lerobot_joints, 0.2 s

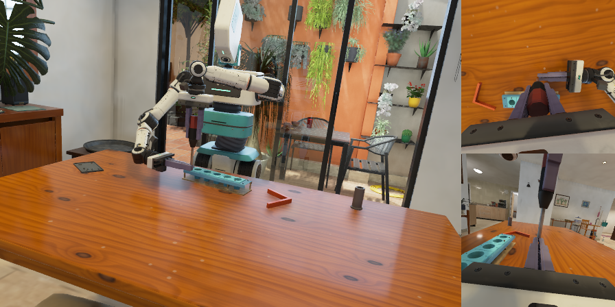R joints 40 23 -58 60 -31 56 -110, 521 42 105, 9 100 0, 100 -9 0, 3. L joints 94 13 -83 72 -88 100 61, 522 51 238, -1 0 -100, 2 -100 0, 34. Torso joints 358. Base. Camera 1725 634 500, -92 -32 -23, -35 93 10
{"right_j1.pos": 39.6, "right_j2.pos": 22.9, "right_j3.pos": -58.5, "right_j4.pos": 60.0, "right_j5.pos": -31.0, "right_j6.pos": 56.0, "right_j7.pos": -110.4, "right_grip.pos": 2, "left_j1.pos": 94.3, "left_j2.pos": 13.3, "left_j3.pos": -82.7, "left_j4.pos": 72.0, "left_j5.pos": -88.1, "left_j6.pos": 99.7, "left_j7.pos": 60.6, "left_grip.pos": 27, "t1.pos": 358.1, "forward.pos": 0.0, "left.pos": 0.0, "turn_left.pos": 0.0}

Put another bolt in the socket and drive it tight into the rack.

{"right_j1.pos": 39.5, "right_j2.pos": 23.0, "right_j3.pos": -58.4, "right_j4.pos": 60.1, "right_j5.pos": -30.9, "right_j6.pos": 56.0, "right_j7.pos": -110.5, "right_grip.pos": 4, "left_j1.pos": 94.0, "left_j2.pos": 13.4, "left_j3.pos": -82.9, "left_j4.pos": 72.2, "left_j5.pos": -88.4, "left_j6.pos": 99.4, "left_j7.pos": 60.7, "left_grip.pos": 0, "t1.pos": 358.2, "forward.pos": 0.0, "left.pos": 0.0, "turn_left.pos": 0.0}
